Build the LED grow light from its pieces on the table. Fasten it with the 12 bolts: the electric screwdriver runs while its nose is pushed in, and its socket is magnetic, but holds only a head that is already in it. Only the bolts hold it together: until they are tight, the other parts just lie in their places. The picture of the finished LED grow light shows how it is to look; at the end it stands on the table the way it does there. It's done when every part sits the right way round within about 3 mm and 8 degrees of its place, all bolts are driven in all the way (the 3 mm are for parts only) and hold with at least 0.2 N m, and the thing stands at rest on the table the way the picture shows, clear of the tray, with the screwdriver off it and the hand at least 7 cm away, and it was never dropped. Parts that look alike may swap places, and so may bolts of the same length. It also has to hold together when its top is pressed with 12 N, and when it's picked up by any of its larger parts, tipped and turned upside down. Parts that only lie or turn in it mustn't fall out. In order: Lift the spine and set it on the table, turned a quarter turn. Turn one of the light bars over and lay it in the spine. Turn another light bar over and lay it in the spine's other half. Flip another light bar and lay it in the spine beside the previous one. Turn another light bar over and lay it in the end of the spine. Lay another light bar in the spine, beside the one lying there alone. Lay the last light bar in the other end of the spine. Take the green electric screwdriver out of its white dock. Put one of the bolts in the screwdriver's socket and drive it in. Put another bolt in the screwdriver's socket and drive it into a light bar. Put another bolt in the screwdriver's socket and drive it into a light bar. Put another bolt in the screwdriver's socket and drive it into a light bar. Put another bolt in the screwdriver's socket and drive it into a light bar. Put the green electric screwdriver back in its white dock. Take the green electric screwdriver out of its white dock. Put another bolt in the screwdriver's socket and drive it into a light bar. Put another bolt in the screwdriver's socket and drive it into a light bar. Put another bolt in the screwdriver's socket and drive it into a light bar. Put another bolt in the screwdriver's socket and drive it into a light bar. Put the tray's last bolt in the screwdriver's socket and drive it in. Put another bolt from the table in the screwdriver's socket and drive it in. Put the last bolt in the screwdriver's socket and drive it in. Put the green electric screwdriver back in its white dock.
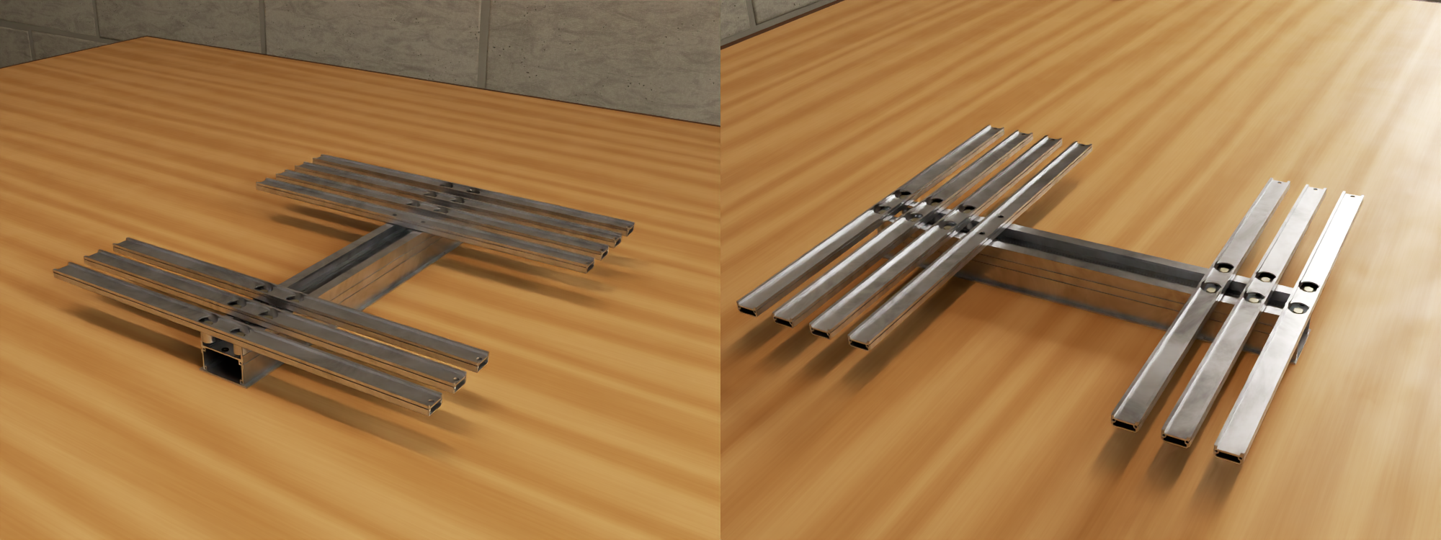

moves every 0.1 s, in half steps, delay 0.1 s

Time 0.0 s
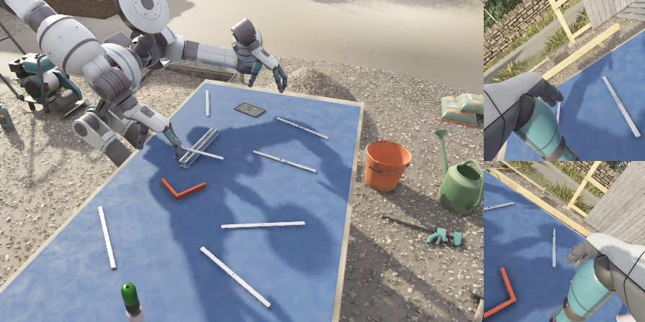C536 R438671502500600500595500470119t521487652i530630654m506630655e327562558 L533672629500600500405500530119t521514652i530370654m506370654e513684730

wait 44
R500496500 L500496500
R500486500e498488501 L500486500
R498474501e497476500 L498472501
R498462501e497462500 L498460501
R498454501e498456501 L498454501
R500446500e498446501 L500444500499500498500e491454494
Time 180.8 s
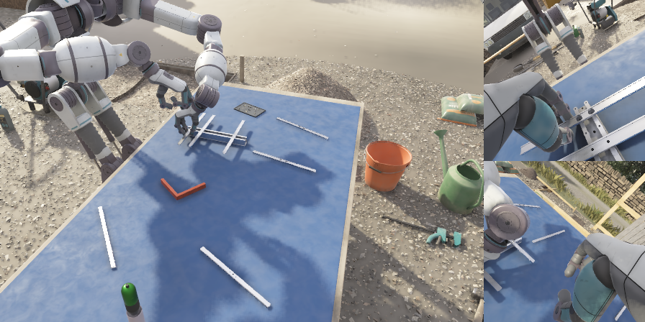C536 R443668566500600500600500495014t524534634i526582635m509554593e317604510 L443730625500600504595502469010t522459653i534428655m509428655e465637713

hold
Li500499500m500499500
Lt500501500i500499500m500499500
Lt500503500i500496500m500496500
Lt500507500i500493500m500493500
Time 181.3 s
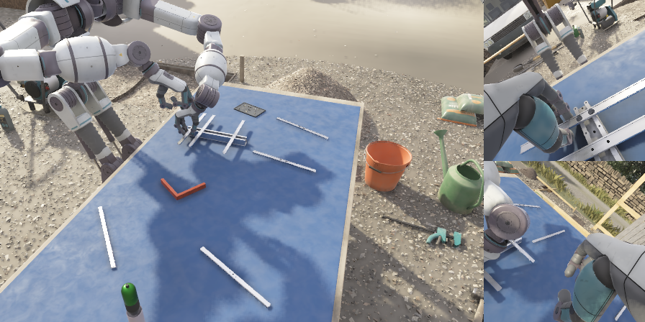C536 R443668566500600500600500495014t524534634i526582635m509554593e317604510 L443730625500600505595502469016t522461653i534425655m509425655e465637713

Lt500505500
Lt500501500i500497500m500497500
hold
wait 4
L500496500
L500492500
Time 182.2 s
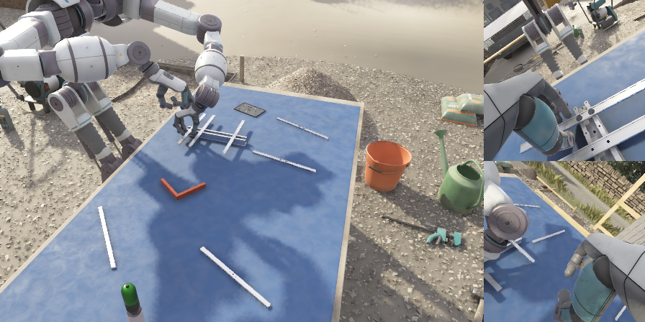C536 R443668566500600500600500495014t524534634i526582635m509554593e317604510 L443729625500600505595502469024t522464653i534420655m509419655e465637713

L500482500e504484499
L500472500
R500500500 L500458500
L500452500
L500454500e507474505
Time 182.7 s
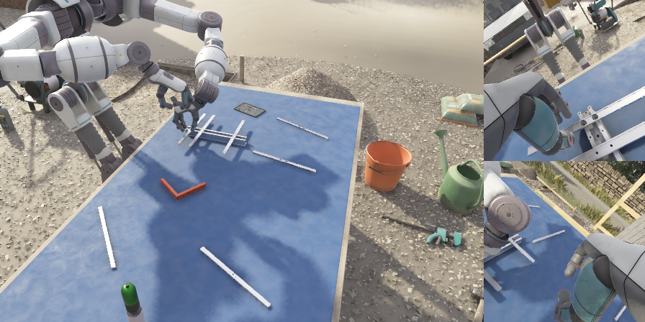C536 R443668566500600500600500495014t524534634i526582635m509554593e317604510 L443720625500600504595501469024t522464653i534420655m509419655e466632714

L500464500
L500482500
L500494500
hold
hold
hold
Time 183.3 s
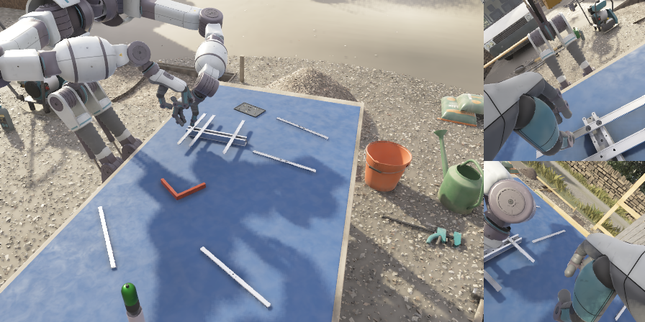C536 R443669566500600500600500495014t524534634i526582635m509554593e317605510 L443717625500600505595502469024t522464653i534420655m509419655e467630715

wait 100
E498500
E483499
E456498
E420498
E387497
E363497
E352496
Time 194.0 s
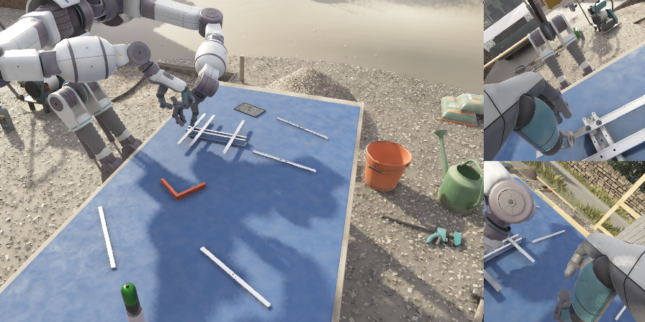C536 R443669566500600500600500495014t524534634i526582635m509554593e317605510 L443717625500600505595502469024t522464653i534420655m509419655e467630714

E355496
E372496
E401497
E439498
hold
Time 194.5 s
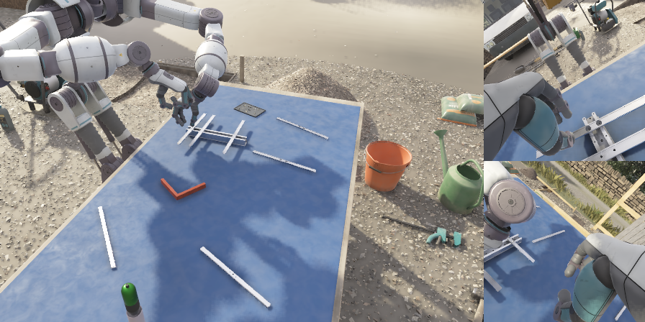C536 R443669566500600500600500495014t524534634i526582635m509554593e317605510 L443717625500600505595502469024t522464653i534420655m509419655e467630714

hold
hold
hold
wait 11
R497504495500504500500
R493508487500510500500
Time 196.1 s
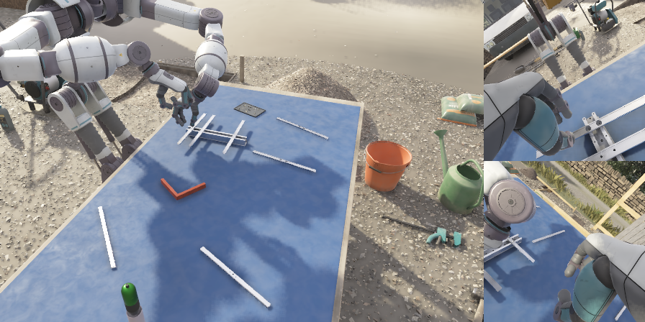C536 R443669566500600500600500495014t524534634i526582635m509554593e317605510 L443717625500600505595502469024t522464653i534420655m509419655e467630714

R484516472500522500500
R477524458500532500500t500502500i500499500
R469534444500546500500t500502499e469504500
R462540430500556500500t500504499i500496499m500500497
R457544423497562500500t501506498i501494498m500499496
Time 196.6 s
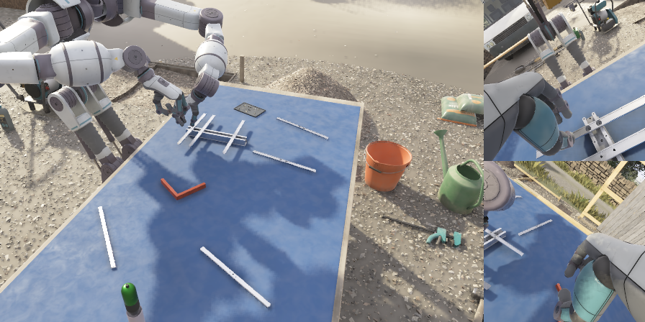C536 R437675554500600501593500463011t524536633i526580635m509554592e310606510 L443717625500600505595502469024t522464653i534420655m509419655e467630715

R455546419497564500500t500499500i500500501m500500501
R456548418497564500500
R457548416499564502500i499503501
R457550416499564502500
R458550419499566502500e504502501
